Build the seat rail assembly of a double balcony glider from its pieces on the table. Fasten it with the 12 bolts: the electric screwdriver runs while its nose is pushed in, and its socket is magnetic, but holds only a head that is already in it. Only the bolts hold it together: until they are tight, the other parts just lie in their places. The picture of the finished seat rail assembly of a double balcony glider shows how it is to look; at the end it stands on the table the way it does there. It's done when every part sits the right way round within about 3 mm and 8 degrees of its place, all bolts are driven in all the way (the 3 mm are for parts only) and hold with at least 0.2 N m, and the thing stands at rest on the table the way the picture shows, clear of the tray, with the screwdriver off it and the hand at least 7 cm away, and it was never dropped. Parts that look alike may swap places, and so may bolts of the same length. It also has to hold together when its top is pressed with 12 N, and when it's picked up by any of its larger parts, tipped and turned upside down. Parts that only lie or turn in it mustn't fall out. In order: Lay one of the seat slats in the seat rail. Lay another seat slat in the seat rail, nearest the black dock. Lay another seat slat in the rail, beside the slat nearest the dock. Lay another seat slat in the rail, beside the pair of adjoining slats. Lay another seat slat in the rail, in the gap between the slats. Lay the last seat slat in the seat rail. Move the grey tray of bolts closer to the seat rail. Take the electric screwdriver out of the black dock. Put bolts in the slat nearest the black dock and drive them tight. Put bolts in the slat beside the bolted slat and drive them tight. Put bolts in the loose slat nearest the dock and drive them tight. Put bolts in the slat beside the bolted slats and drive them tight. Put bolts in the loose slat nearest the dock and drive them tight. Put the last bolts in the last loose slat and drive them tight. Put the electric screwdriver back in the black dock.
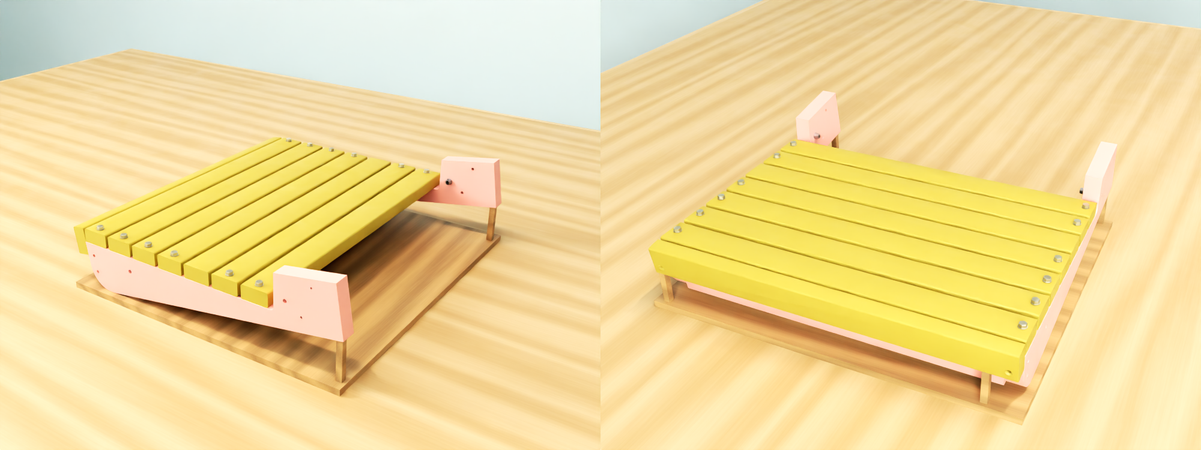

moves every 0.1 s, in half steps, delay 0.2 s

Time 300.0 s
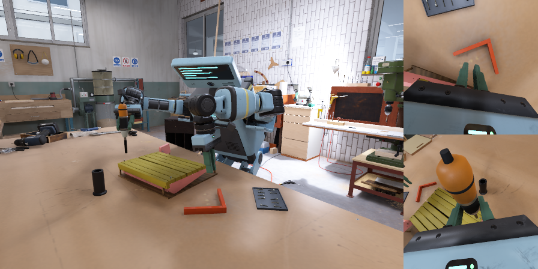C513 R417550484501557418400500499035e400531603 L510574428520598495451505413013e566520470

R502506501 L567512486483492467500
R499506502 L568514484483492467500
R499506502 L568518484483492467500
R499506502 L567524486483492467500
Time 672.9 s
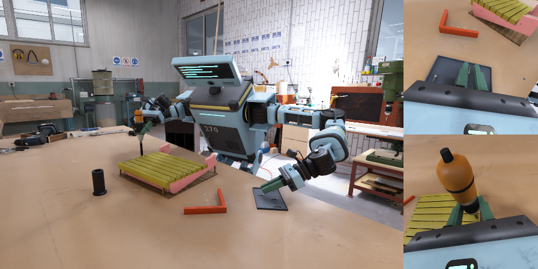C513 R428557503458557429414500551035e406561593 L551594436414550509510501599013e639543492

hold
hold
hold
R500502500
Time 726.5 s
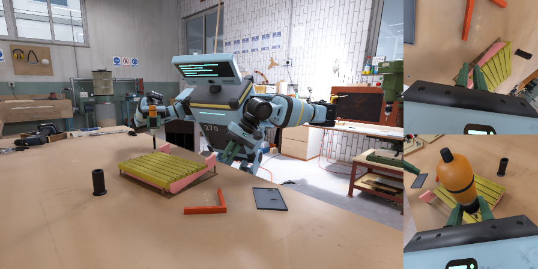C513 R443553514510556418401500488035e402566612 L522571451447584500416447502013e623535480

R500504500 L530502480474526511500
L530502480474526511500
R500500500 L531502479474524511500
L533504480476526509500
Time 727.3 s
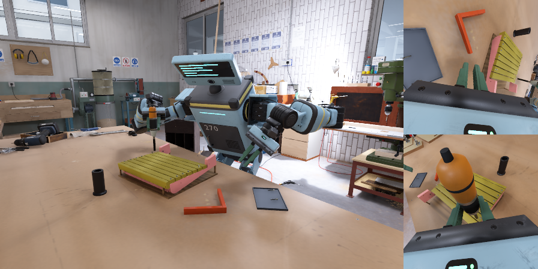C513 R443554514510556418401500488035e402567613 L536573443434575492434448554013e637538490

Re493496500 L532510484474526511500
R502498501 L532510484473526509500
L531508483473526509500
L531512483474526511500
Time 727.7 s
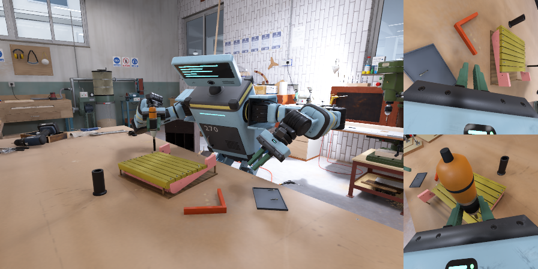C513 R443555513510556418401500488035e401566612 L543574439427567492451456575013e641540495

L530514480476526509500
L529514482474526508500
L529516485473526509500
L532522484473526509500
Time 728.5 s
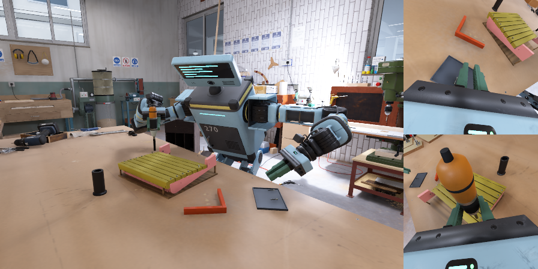C513 R443554514510556418401500488035e401566612 L556583431416554499490486599013e643541496

L514548491486512505500
L506540495493506502500
L501522498
hold
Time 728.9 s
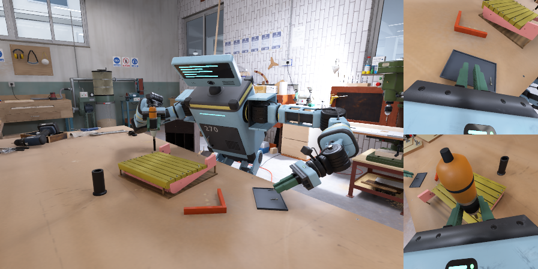C513 R443554514510556418401500488035e401566612 L561592429414550503503499600013e640542493

hold
hold
hold
hold
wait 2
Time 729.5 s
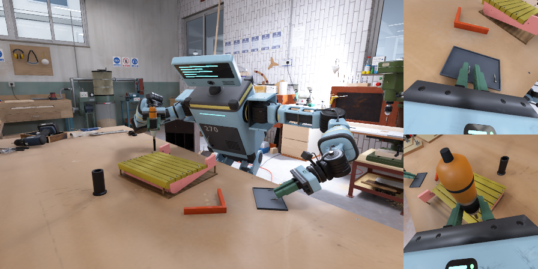C513 R443554514510556418401500488035e401566612 L561594429414550503503499600013e640543493

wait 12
R494500501
R486502502
R484502501
R487500500
R492500501
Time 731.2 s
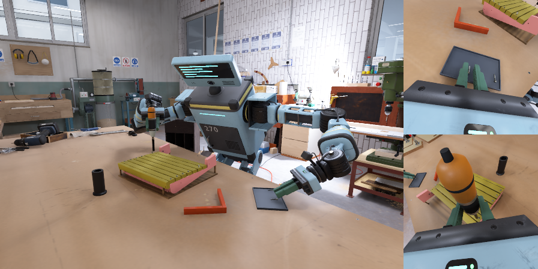C513 R441555514510556418401500488035e401566614 L561594429414550503503499600013e640543493

R498502503
R500504503
R500504500
hold
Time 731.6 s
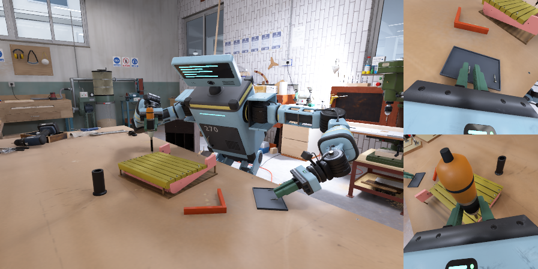C513 R439556514510556418401500488035e401567615 L561594429414550503503499600013e640543493

hold
hold
hold
hold
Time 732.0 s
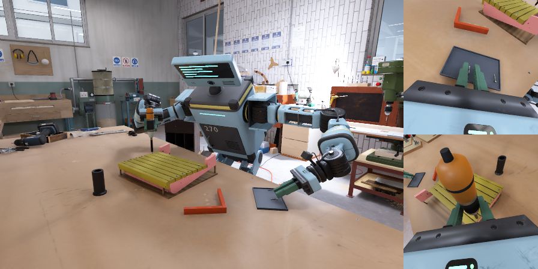C513 R439556514510556418401500488035e401567615 L561594429414550503503499600013e640543493

hold
hold
hold
hold
hold
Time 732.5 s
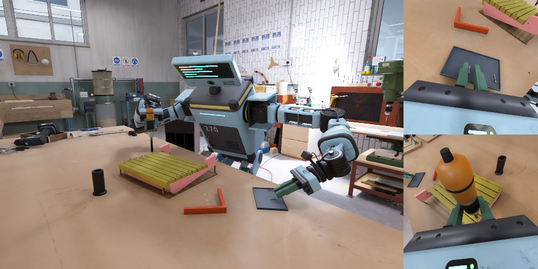C513 R439556514510556418401500488035e401567615 L561594429414550503503499600013e640543493

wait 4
R500502500
R500504500
R500506500
R500508500
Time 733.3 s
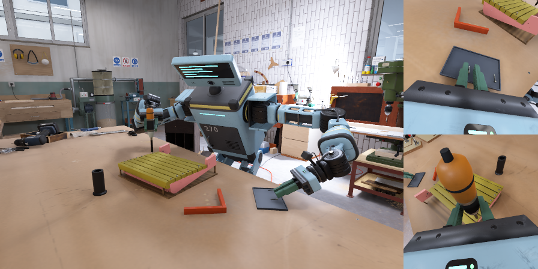C513 R439556514510556418401500488035e401567615 L561594429414550503503500600013e640543493

hold
hold
hold
hold
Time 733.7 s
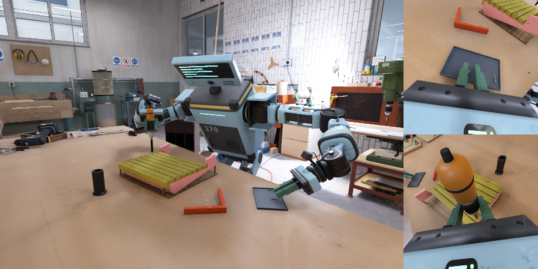C513 R439557514510556417401500488035e401567616 L561594429414550503503500600013e640543493

R500500500
R498498499
hold
hold
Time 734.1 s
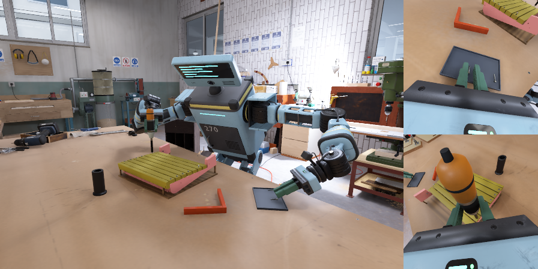C513 R439556514510556417401500488035e401567616 L561594429414550503503499600013e640543493

R500498500
hold
hold
hold
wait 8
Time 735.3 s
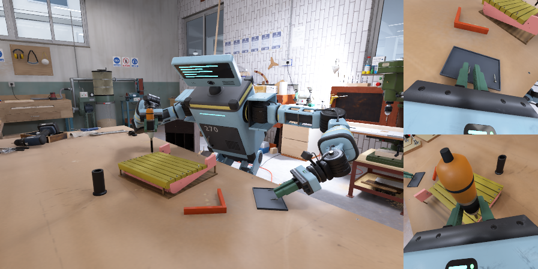C513 R439556514510556418401501488035e401567615 L561594429414550503503499600013e640543493

hold
R498500499
R497500498
R498502499
R500502497
R501502498
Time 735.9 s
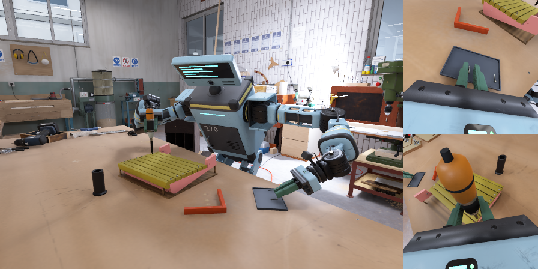C513 R439556514511556418401501488035e401567615 L561594429414550503503500600013e640543493

R504502498
R504502501499500502500
hold
R500500503
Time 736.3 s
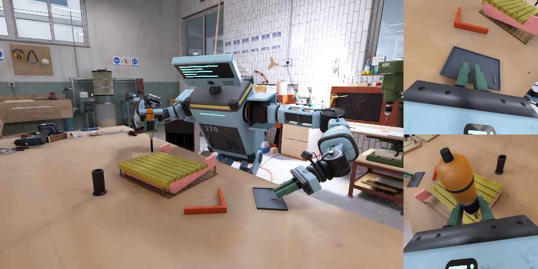C513 R440556514510556418401500488035e401567615 L561594429414550503503500600013e640543493

hold
R498500503
hold
R496500502
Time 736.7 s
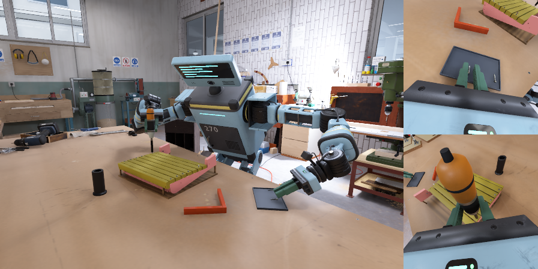C513 R440556514510556417401500488035e401567616 L561594429414550503503499600013e640543493

R496500499
hold
R497500498
R500500497
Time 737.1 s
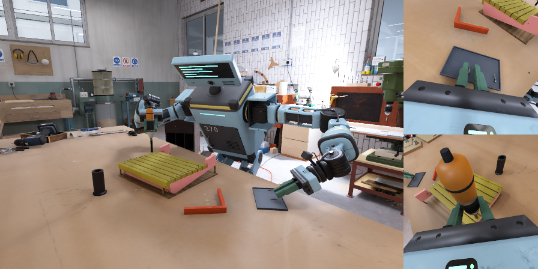C513 R439556514510556418401501488035e401567616 L561594429414550503503499600013e640543493

R501500496
R502500497
R503498500
hold
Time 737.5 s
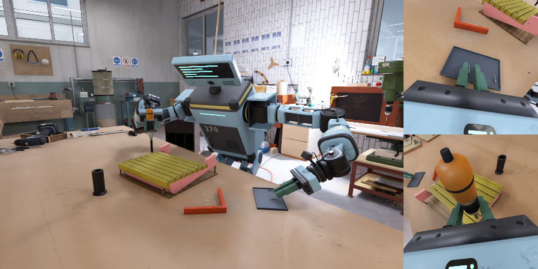C513 R439556514510556418401500488035e401567615 L561594429414550503503500600013e640543493

R503500502
R500500503
R498500503
hold
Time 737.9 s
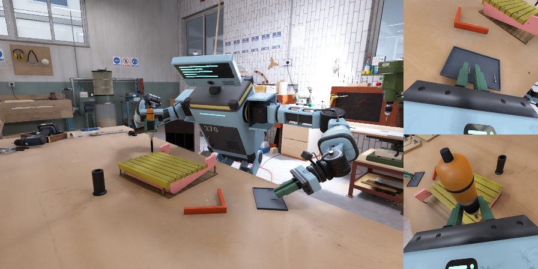C513 R440556514510556418401500488035e401567615 L561594429414550503503499600013e640543493

R497500500
hold
R497500498
R500500497
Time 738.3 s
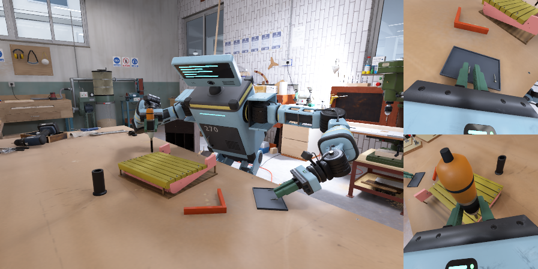C513 R439556514510556418401500488035e401567616 L561594429414550503503499600013e640543493

R501500498
R503500500
R502500501
hold
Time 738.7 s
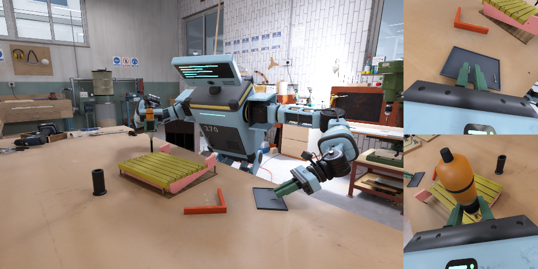C513 R439556514510556418401500488035e401567615 L561594429414550503503499600013e640543493

R499500502
hold
R497500500
hold
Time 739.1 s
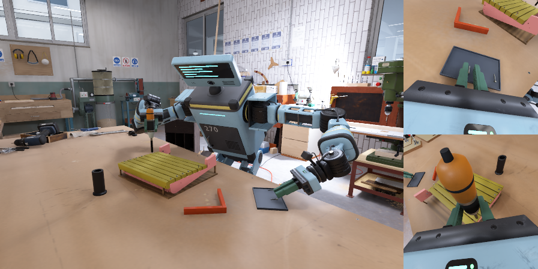C513 R439556514510556418401500488035e401567616 L561594429414550503503499600013e640543493

R498500499
hold
hold
hold
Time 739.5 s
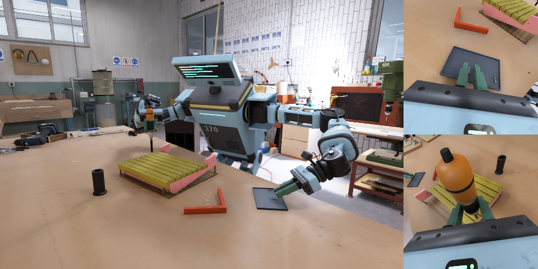C513 R439556514510556418401500488035e401567615 L561594429414550503503499600013e640543493

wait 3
Re532564464
hold
R500502500
R500506500 L500498500
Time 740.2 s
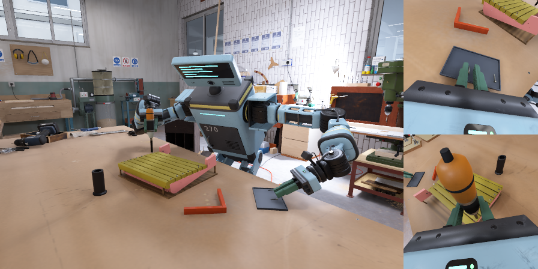C513 R439556514511556418401501487035e405575611 L561594429414550503503499600013e640543493

R500508500
R498508499
hold
hold
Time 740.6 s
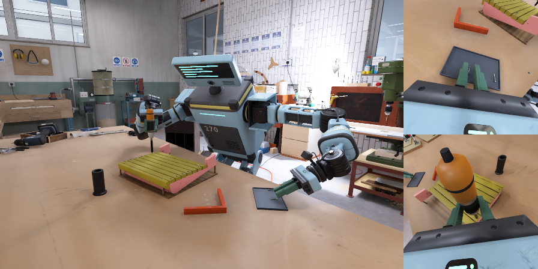C513 R439557514510556418401500488035e405576611 L561594429414550503503500600013e640543493

R498506499
R498508499
hold
hold
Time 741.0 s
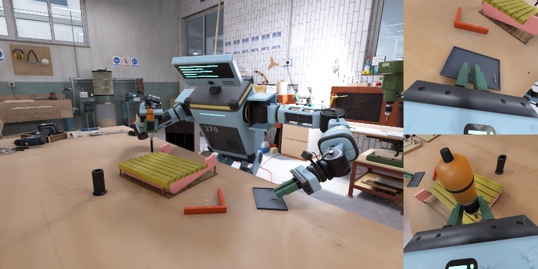C513 R439557514510556418401500488035e406576611 L561594429413550503503500600013e640543493

hold
hold
R498508499
hold
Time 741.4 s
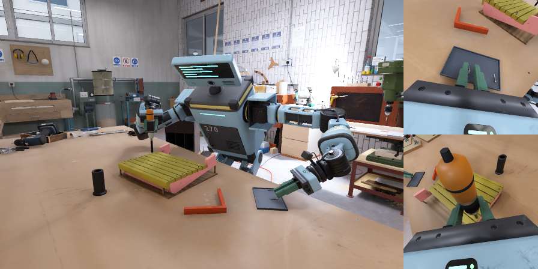C513 R439557514510556418401500488035e406576612 L561594429413550503503500600013e640543493

hold
hold
hold
R498508499
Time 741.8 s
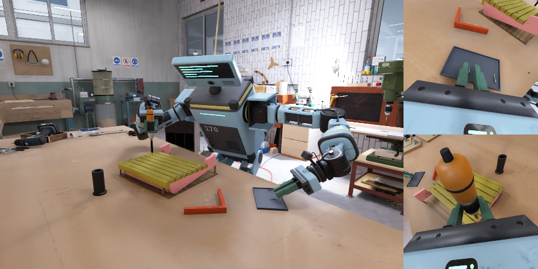C513 R439557514510556418401500488035e406576612 L561594429413550503503500600013e640543493

hold
hold
hold
hold
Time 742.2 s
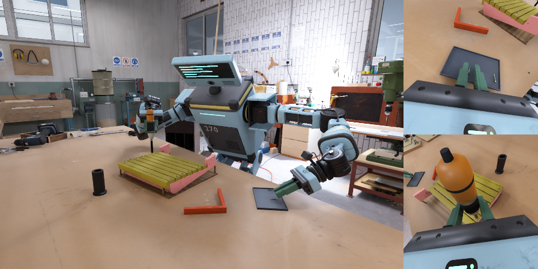C513 R439558514510556417401500488035e406576612 L561594429413550503503500600013e640543493

hold
hold
hold
Re509514494
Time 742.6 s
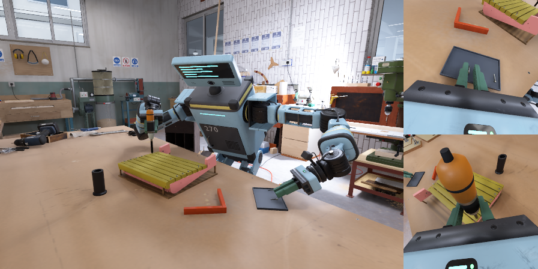C513 R439558514510556418401500488035e406576612 L561594429413550503503500600013e640543493

hold
hold
R498500499
R501486498
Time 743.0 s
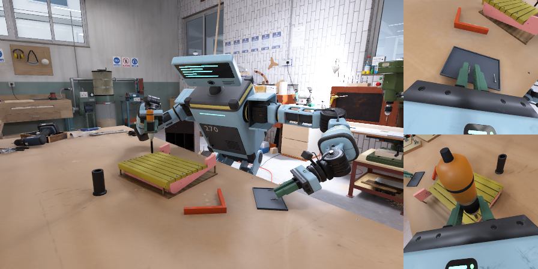C513 R439558514510556418401500488035e407578611 L561594429413550503503500600013e640542493

R504472495
R514460488499496502500
R533466477500492500500
R557474458500486500500
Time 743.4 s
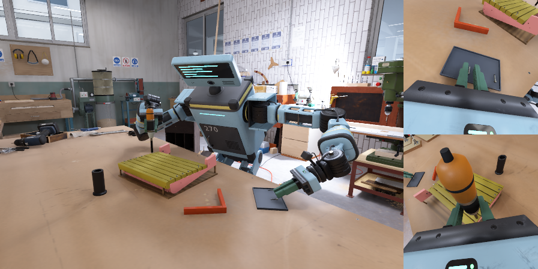C513 R440554513510556418401500488035e406575607 L561594429414550503503499600013e640542493

R575478442498480499500
R587484433498478499500
R591490431498478499500
R589494430497478500500
